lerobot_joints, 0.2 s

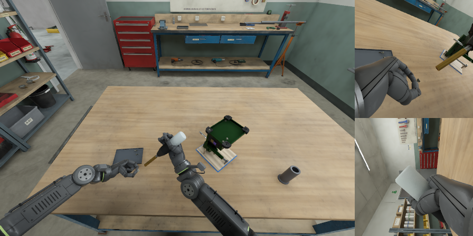R joints 4 13 -44 102 47 20 95, 462 52 259, 25 68 69, 96 -6 -28, 0, tips 15 42 98, 17 45 104, 4 36 100, -11 40 102, -24 56 92. L joints -1 55 -29 105 99 -33 21, 408 175 78, -20 -86 -47, -96 7 27, 0, tips 16 -34 90, 16 -45 91, 6 -37 54, -9 -36 48, -18 -35 44. Torso joints 756. Base. Camera 135 2 670, 72 0 -69, 0 -100 0
{"right_j1.pos": 4.1, "right_j2.pos": 12.7, "right_j3.pos": -43.9, "right_j4.pos": 102.5, "right_j5.pos": 46.9, "right_j6.pos": 19.8, "right_j7.pos": 95.4, "right_grip.pos": 0, "right_thumb_x.pos": 14.5, "right_thumb_y.pos": 42.5, "right_thumb_z.pos": 98.5, "right_index_x.pos": 17.3, "right_index_y.pos": 45.2, "right_index_z.pos": 104.4, "right_middle_x.pos": 4.0, "right_middle_y.pos": 35.5, "right_middle_z.pos": 100.1, "right_ring_x.pos": -10.7, "right_ring_y.pos": 40.4, "right_ring_z.pos": 102.4, "right_little_x.pos": -24.4, "right_little_y.pos": 56.2, "right_little_z.pos": 91.9, "left_j1.pos": -0.8, "left_j2.pos": 55.4, "left_j3.pos": -28.7, "left_j4.pos": 104.8, "left_j5.pos": 99.1, "left_j6.pos": -33.4, "left_j7.pos": 21.1, "left_grip.pos": 0, "left_thumb_x.pos": 15.7, "left_thumb_y.pos": -34.2, "left_thumb_z.pos": 89.8, "left_index_x.pos": 15.8, "left_index_y.pos": -45.2, "left_index_z.pos": 90.6, "left_middle_x.pos": 5.8, "left_middle_y.pos": -37.3, "left_middle_z.pos": 54.0, "left_ring_x.pos": -8.5, "left_ring_y.pos": -36.0, "left_ring_z.pos": 48.4, "left_little_x.pos": -18.4, "left_little_y.pos": -35.1, "left_little_z.pos": 43.9, "t1.pos": 755.6, "forward.pos": 0.0, "left.pos": 0.0, "turn_left.pos": 0.0}

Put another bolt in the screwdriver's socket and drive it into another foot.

{"right_j1.pos": 3.7, "right_j2.pos": 9.2, "right_j3.pos": -45.3, "right_j4.pos": 97.4, "right_j5.pos": 46.7, "right_j6.pos": 22.7, "right_j7.pos": 95.4, "right_grip.pos": 0, "right_thumb_x.pos": 21.3, "right_thumb_y.pos": 67.5, "right_thumb_z.pos": 80.4, "right_index_x.pos": 16.3, "right_index_y.pos": 17.4, "right_index_z.pos": 87.4, "right_middle_x.pos": 4.1, "right_middle_y.pos": 35.3, "right_middle_z.pos": 99.3, "right_ring_x.pos": -10.4, "right_ring_y.pos": 40.3, "right_ring_z.pos": 102.2, "right_little_x.pos": -24.1, "right_little_y.pos": 55.6, "right_little_z.pos": 91.9, "left_j1.pos": -0.7, "left_j2.pos": 55.4, "left_j3.pos": -28.8, "left_j4.pos": 105.1, "left_j5.pos": 98.8, "left_j6.pos": -33.3, "left_j7.pos": 21.6, "left_grip.pos": 1, "left_thumb_x.pos": 15.5, "left_thumb_y.pos": -36.9, "left_thumb_z.pos": 88.4, "left_index_x.pos": 16.4, "left_index_y.pos": -42.4, "left_index_z.pos": 89.1, "left_middle_x.pos": 5.8, "left_middle_y.pos": -37.3, "left_middle_z.pos": 54.1, "left_ring_x.pos": -8.9, "left_ring_y.pos": -35.4, "left_ring_z.pos": 47.7, "left_little_x.pos": -18.1, "left_little_y.pos": -35.1, "left_little_z.pos": 43.9, "t1.pos": 755.8, "forward.pos": 0.0, "left.pos": 0.0, "turn_left.pos": 0.0}
